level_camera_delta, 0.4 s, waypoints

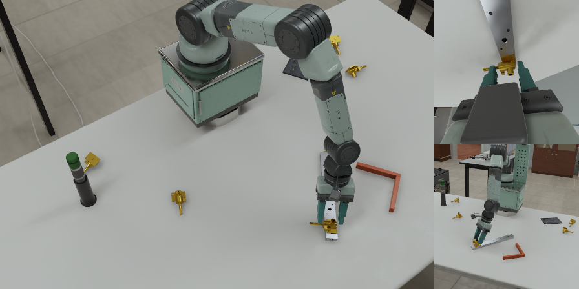R 311 1227 694, -2 92 -40, 100 -1 -8, 47. Camera 1276, 0 79 61, 100 0 0

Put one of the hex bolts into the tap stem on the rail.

R501478509500500500500
